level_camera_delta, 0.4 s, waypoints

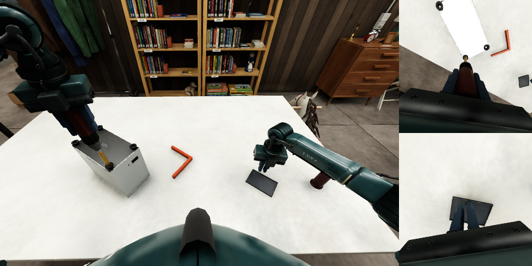R 270 563 376, 0 100 0, 98 0 -21, 9. L -288 253 287, -1 100 0, 94 0 33, 34. Base. Camera 612, 0 68 73, 100 0 0

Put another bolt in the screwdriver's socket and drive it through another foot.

R500500500500500500501 L500502500500500500466 B500500500
